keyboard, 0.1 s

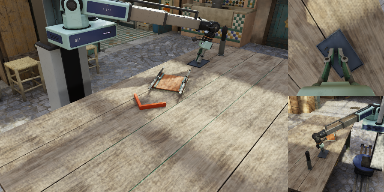R 364 578 1503, -32 94 -11, -31 0 95, 11. Base. Camera 610, 0 50 87, 100 0 0

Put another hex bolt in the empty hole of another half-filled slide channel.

> f2
